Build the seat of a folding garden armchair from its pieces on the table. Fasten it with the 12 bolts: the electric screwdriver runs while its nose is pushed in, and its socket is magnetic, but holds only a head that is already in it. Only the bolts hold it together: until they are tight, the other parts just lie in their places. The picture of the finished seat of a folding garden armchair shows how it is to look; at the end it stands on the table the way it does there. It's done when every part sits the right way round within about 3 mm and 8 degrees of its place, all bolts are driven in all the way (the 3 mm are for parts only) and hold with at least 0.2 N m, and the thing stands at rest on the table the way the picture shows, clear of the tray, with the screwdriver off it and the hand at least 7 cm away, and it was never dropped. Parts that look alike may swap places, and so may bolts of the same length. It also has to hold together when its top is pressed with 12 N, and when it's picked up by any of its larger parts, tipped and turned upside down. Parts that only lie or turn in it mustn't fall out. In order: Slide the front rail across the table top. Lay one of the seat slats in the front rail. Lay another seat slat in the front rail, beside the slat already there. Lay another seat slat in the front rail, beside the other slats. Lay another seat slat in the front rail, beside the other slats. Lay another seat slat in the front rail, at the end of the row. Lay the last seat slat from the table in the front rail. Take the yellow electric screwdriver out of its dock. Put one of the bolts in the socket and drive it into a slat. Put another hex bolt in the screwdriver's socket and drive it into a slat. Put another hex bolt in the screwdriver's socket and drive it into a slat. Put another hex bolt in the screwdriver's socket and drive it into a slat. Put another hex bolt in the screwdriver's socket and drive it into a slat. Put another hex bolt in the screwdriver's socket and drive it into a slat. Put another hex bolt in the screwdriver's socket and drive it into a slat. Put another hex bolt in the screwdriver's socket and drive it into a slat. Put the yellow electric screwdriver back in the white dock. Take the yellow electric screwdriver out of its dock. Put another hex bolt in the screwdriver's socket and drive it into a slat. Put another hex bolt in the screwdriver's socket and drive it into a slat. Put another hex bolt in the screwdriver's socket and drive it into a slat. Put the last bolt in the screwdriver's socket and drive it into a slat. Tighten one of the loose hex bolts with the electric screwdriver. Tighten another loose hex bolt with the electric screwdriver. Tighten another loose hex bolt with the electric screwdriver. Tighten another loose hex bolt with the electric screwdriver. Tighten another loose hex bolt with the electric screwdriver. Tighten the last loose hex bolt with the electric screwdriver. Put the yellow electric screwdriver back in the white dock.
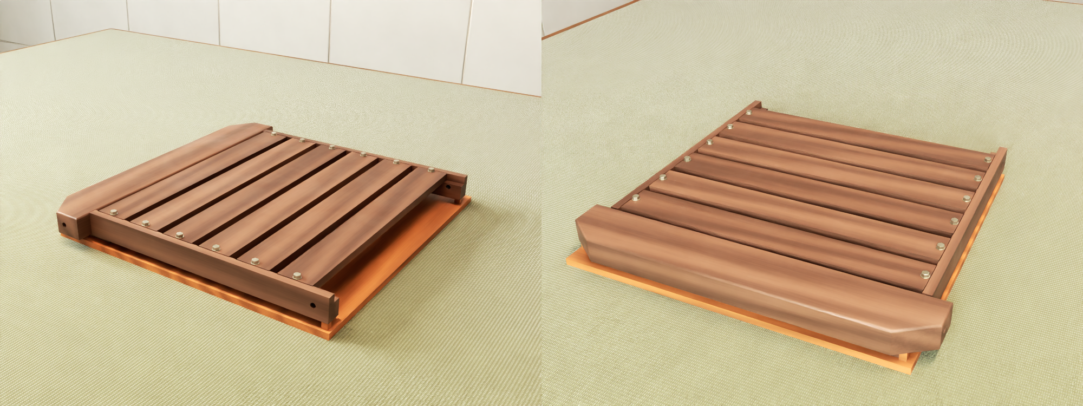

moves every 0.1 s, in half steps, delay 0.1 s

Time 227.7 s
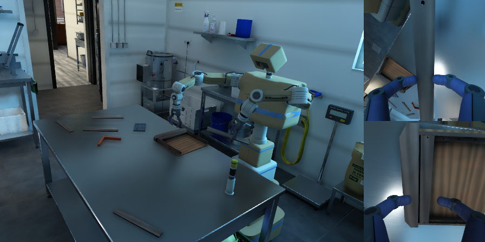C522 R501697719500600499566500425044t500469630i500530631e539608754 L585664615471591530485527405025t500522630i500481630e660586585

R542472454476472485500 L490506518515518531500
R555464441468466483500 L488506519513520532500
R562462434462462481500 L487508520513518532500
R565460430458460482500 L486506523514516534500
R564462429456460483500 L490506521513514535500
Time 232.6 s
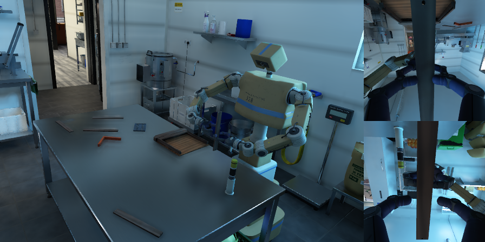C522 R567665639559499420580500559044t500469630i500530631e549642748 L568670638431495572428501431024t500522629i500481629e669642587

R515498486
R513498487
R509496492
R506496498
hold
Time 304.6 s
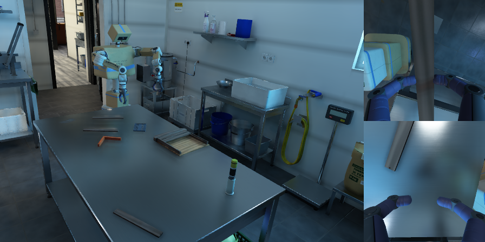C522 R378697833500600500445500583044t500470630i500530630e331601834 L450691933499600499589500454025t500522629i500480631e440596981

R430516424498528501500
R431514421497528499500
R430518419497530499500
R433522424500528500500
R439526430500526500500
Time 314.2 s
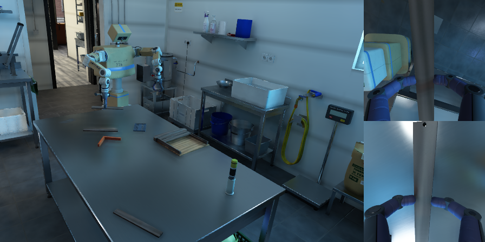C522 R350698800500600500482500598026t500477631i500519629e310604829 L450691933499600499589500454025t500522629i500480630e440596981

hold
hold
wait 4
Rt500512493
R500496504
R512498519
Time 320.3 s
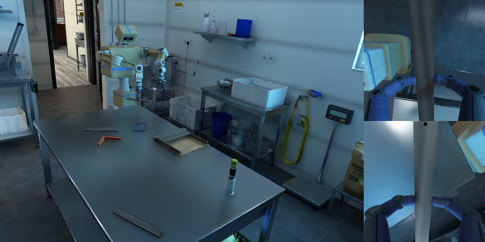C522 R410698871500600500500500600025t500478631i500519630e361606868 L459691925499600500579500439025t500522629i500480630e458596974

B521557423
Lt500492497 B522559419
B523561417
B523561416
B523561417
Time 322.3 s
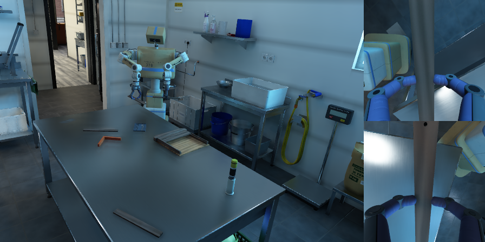C522 R403698874500600500572500569025t500478631i500519630e367606907 L476691876499600500510500401025t500522629i500480630e511596912

B519536449
B523542442
B527548433
B528551429
B531555423
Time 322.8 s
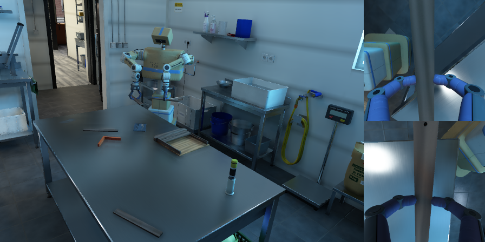C522 R402698872500600500585500553025t500478631i500519630e372606912 L473691859499600501490501401025t500522629i500480630e514596890

B532557420
B534559416
B534559416
B534559416
Li500513494 B532557420
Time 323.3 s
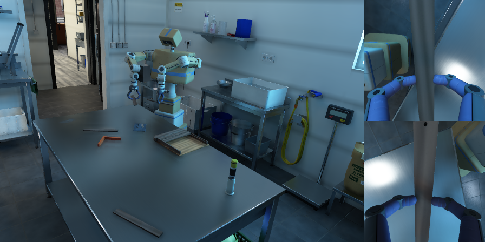C522 R399698870500600500596500529025t500478630i500519630e382606916 L465691839499600501464501407025t500522629i500480630e512596854

Lt500491496 B531555423
B529552427
B526546435
B523541443
B519536451
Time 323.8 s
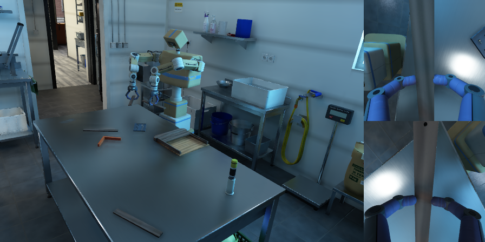C522 R396698869500600500600500500025t500478630i500519630e391606918 L449692819499600501438501421025t500522629i500480630e500596823

B515530459
B512523468
B508515479
hold
hold
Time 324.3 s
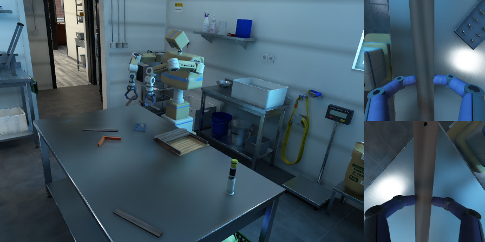C522 R394698868500600500599500489025t500478630i500519630e396606918 L442692813500600501430501429025t500522629i500480630e491596809

hold
hold
hold
hold
hold
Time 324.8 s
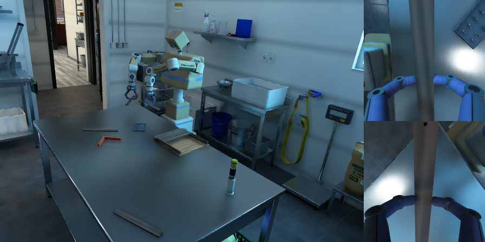C522 R394698868500600500599500489025t500478630i500519630e397606918 L441691813500600501430501429025t500522629i500480630e491596809

hold
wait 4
B500505500
B501513499
B501523499
B502532498
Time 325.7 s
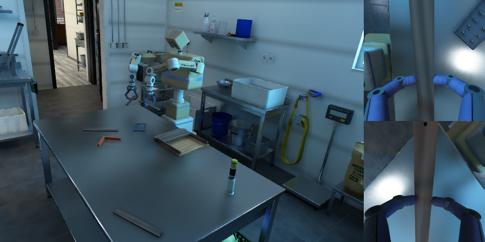C522 R395698867500600499599500488025t500478630i500519630e398606916 L442691812500600501430500429025t500522629i500480630e492596807

B502542498
B503549498
B503556497
B503561497
B503565497
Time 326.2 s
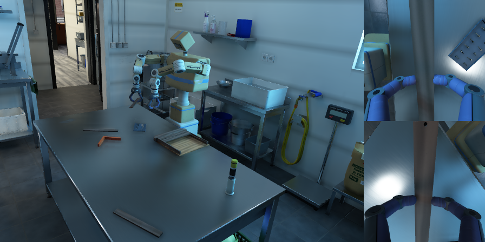C522 R409698850500600500599500488025t500478630i500519630e412606899 L456691794500600501429500430025t500522629i500480630e505596789

B504570497
B504572496
B504573496
B504572496
B503570497
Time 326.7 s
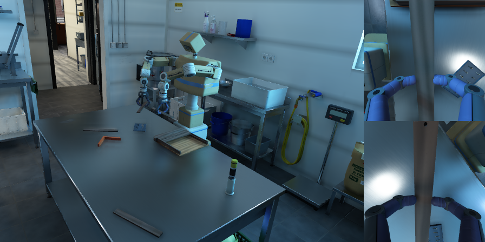C522 R430698822500600500599500486025t500478630i500519630e433606872 L476691766500600501428501431025t500522629i500480630e525596761

B503566497
B503559497
B503553497
B503546498
B502538498
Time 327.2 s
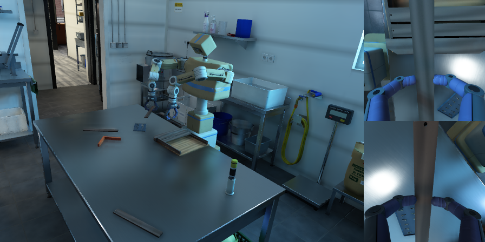C522 R449698797500600500599500485025t500478630i500519630e453606846 L495691740499600501427501431025t500522629i500480630e544596734

B501529499
B501519499
B501510500
hold
hold
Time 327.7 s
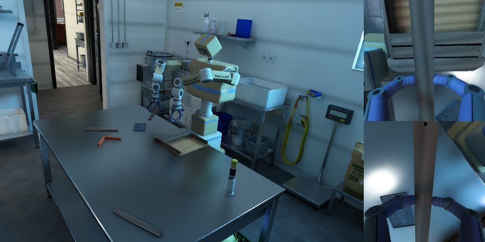C522 R457698786500600500599500485025t500478630i500519630e461606836 L502691729499600501427500432025t500522629i500480630e551596723

hold
hold
hold
hold
hold
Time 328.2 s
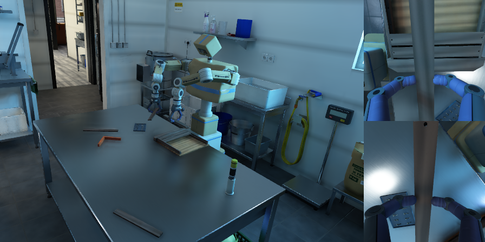C522 R457698786500600500599500485025t500478630i500519630e461606835 L502691729500600501427500432025t500522629i500480630e551596723

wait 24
Ri500484492
hold
R503494501 L503498498501496502500
R503490501 L507500493504484502500
R504488502 L510504486506474501500
R502492503 L514506481507468503500
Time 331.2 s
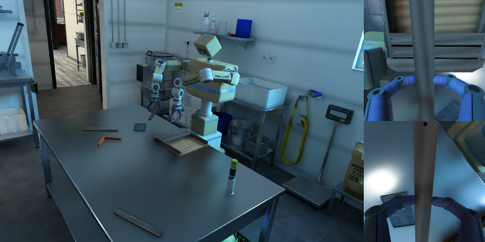C522 R456697786500600500599500485025t500478630i500519630e461606835 L502692729499600502429500430025t500522629i500480630e552596722

L513506480508466505500
L512506478508464505500
L510506479508464502500
L510504479508464502500
L512506478508464502500
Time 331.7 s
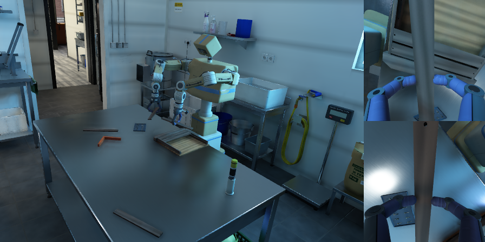C522 R457697786500600500599500485025t500478630i500519630e461605836 L504694723495600508456505411025t500522629i500480630e558600715

L512506478510464501500
L513506480510466501500
L512506481510466501500
L512506481510464501500
L512506481512464500500
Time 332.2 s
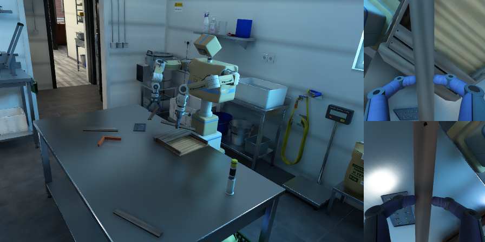C522 R456697786500600500599500485025t500478630i500519630e461605836 L507696717491599514486513402025t500522629i500480630e564604709

L513504480512464500500
Rt500511494 L512504481512464500500
L512506481511466498500
L510506479512466497500
L512506481512466497500
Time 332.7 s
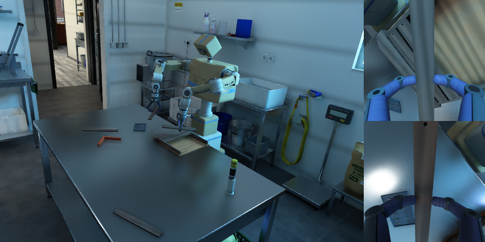C522 R457697786500600500599500485025t500478631i500519630e461605836 L509699712486597521518523404025t500522629i500480630e569609705

L512506481512464497500
L512508481512466497500
L512510481512466497500
L513516483514466496500
L512524481513468494500
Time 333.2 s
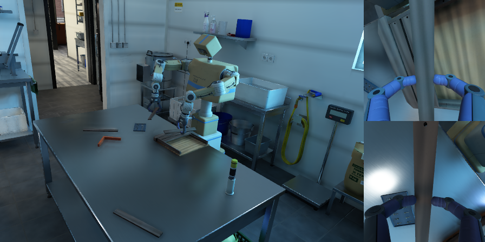C522 R457697786500600500599500485025t500478631i500519630e461605836 L511701706482595527548532418025t500522629i500480630e573613703

L510530486510474496500
L506534494506486498500
L504528500502494499500
L502516503
hold
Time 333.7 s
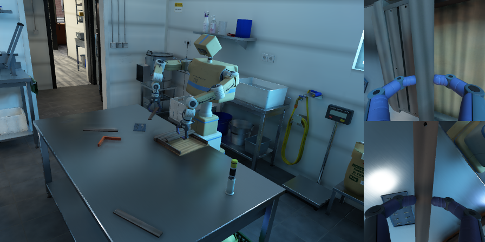C522 R457697786500600500599500485025t500478631i500519630e461605836 L513710703479593531563537431025t500522629i500480630e572620705

hold
hold
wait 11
L503498505
L503506505
L503510505
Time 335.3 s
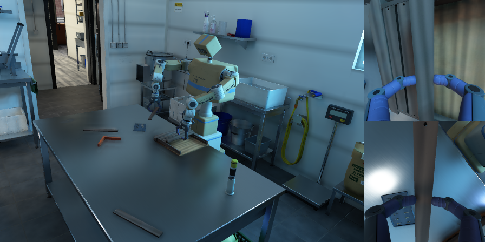C522 R457697786500600500599500485025t500478631i500519630e461605836 L513711703479593530563536431025t500522629i500480630e572620705

L502510503499500503500
L500504504
L499500503i500513495
L498498501
L501500502
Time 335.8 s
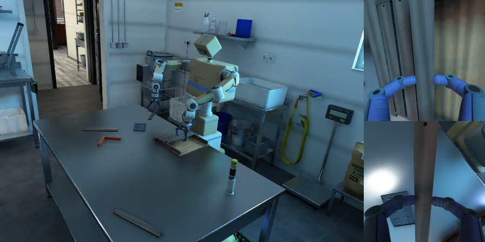C522 R457697786500600500599500485025t500478631i500519630e461605836 L513713703478593530563537431025t500522629i500480630e572622705

L501502502497500502500
L501504502496500505500i500514494
hold
hold
Lt500492496
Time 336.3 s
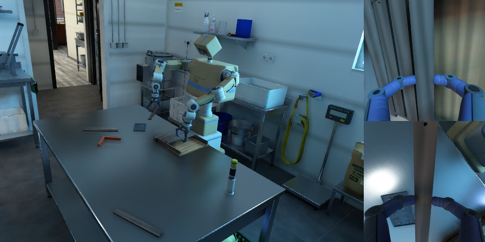C522 R457697786500600500599500485025t500478631i500519630e461605836 L512714703476593529562537431025t500522629i500480631e573623705

hold
hold
hold
hold
hold
hold
Li500514493
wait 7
Lt500496498i500507497
Lt500501500i500500501
Lt500502500i500498500
Lt500504500i500496500
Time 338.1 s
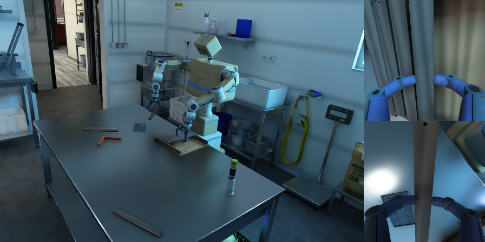C522 R457697786500600500599500485025t500478631i500519630e461605836 L512714703476593529562537431027t500523629i500478632e573623705

Lt500504500i500496499
hold
Rt500512494i500484492 Lt500501500i500497499
hold
Lt500500501i500499500
Ri500483491 Lt500501501
